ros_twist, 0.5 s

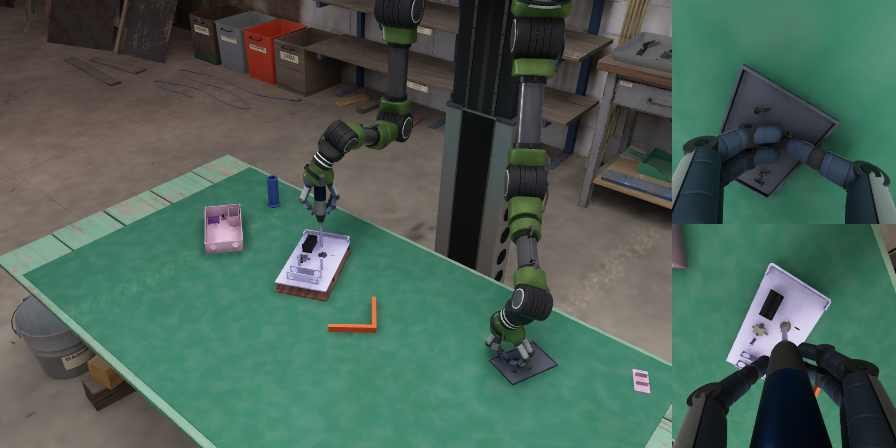R 472 -189 211, 0 1 -100, -87 50 1, 26, tips 0 -21 144, 12 23 146, -12 21 146. L 447 466 5, -12 16 -98, 5 -98 -17, 5, tips 0 11 129, 12 -11 131, -12 -11 131. Base. Camera 1633 964 1231, -61 -57 -55, -68 73 -1

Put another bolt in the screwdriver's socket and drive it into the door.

right_twist: {linear: {x: 0.001, y: 0.000, z: 0.000}, angular: {x: 0.00, y: 0.00, z: 0.00}}
right_gripper: {position: 0.011}
right_thumb: {thumb_x: 0.000, thumb_y: 0.000, thumb_z: 0.000}
right_index: {index_x: 0.000, index_y: 0.000, index_z: 0.000}
right_middle: {middle_x: 0.000, middle_y: 0.000, middle_z: 0.000}
left_twist: {linear: {x: 0.001, y: 0.001, z: 0.005}, angular: {x: 0.00, y: 0.00, z: 0.00}}
left_gripper: {position: 0.000}
left_thumb: {thumb_x: 0.000, thumb_y: -0.025, thumb_z: -0.008}
left_index: {index_x: 0.000, index_y: 0.013, index_z: 0.000}
left_middle: {middle_x: 0.000, middle_y: 0.012, middle_z: 0.001}
cmd_vel: {linear: {x: 0.000, y: 0.000}, angular: {z: 0.000}}
